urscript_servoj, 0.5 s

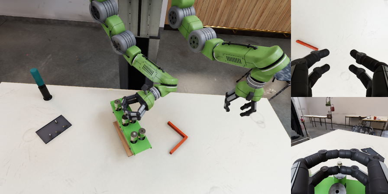R joints -51 14 22 44 58 127 -33, 523 -35 970, 59 -78 -19, -80 -60 0, 0, tips 18 -6 129, 18 4 129, -18 7 130, -18 -8 130. L joints 30 6 60 48 62 -150 -79, 499 442 1019, 0 0 -100, 35 94 0, 42, tips 18 29 147, 18 -29 147, -18 -29 146, -18 29 147. Torso joints 798. Base. Camera 970 25 1591, -66 4 -75, -2 100 7
servoj([-0.8848, 0.2381, 0.3886, 0.7754, 1.0191, 2.2121, -0.5689]) # right
rq_move(255) # right
set_thumb([0.018, -0.006, 0.129]) # right
set_index([0.018, 0.004, 0.129]) # right
set_middle([-0.018, 0.007, 0.130]) # right
set_ring([-0.018, -0.008, 0.130]) # right
servoj([0.5280, 0.1129, 1.0402, 0.8331, 1.0791, -2.6166, -1.3774]) # left
rq_move(170) # left
set_thumb([0.018, 0.029, 0.147]) # left
set_index([0.018, -0.029, 0.147]) # left
set_middle([-0.018, -0.029, 0.146]) # left
set_ring([-0.018, 0.029, 0.147]) # left
set_torso([0.798])
set_base([0.000, 0.000, 0.0000])

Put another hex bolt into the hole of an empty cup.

servoj([-0.8807, 0.2537, 0.3669, 0.7584, 1.0318, 2.1971, -0.5379]) # right
set_thumb([0.018, 0.001, 0.125]) # right
set_index([0.018, -0.006, 0.121]) # right
set_middle([-0.018, -0.006, 0.122]) # right
set_ring([-0.018, 0.005, 0.122]) # right
servoj([0.5281, 0.1121, 1.0400, 0.8345, 1.0784, -2.6160, -1.3779]) # left
rq_move(171) # left
set_thumb([0.018, 0.028, 0.147]) # left
set_ring([-0.018, 0.030, 0.147]) # left
